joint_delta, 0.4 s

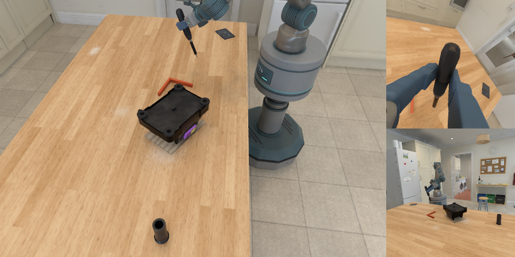R joints -13 24 101 -59 72 -75, 590 -77 299, 16 -80 -58, -91 -34 22, 28. Torso joints 106. Base. Camera 992 988 858, -25 -62 -74, -93 38 0

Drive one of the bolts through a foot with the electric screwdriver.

R418524459423495544487 B500500500
